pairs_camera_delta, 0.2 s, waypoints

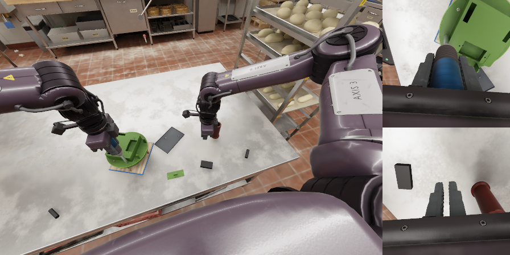R 65 40 674, 0 60 80, 3 -80 60, 7. L -278 71 515, -1 60 80, -20 -78 59, 34. Base. Head -18 53. Camera 676, 0 -60 -80

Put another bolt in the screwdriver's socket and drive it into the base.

R: position x=+0 y=+0 z=+0 grip=+1 | L: position x=+0 y=+3 z=+3 rotation rx=+0.1 ry=+0.1 rz=+0.0 grip=-34 | base forward=+0 left=+0 turn_left=+0.0
